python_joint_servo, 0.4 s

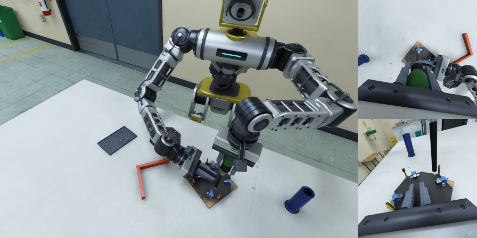R joints 40 25 -57 81 -73 47 -72, 466 43 37, 5 92 -38, 100 -6 0, 13. L joints 87 20 -77 76 -93 98 45, 517 73 189, 0 -7 -100, -17 -98 7, 36. Torso joints 357. Base. Camera 856 24 658, -70 -21 -68, -32 95 4
right.servo_j([0.693, 0.440, -1.003, 1.405, -1.274, 0.814, -1.250])
right.gripper.move(0.013)
left.servo_j([1.524, 0.352, -1.338, 1.324, -1.632, 1.711, 0.793])
left.gripper.move(0.036)
torso.move(0.357)
base.move(0.000, 0.000, 0.000)

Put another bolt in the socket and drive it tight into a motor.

right.servo_j([0.698, 0.445, -1.007, 1.417, -1.280, 0.812, -1.237])
left.servo_j([1.521, 0.285, -1.384, 1.242, -1.681, 1.703, 0.767])
left.gripper.move(0.026)
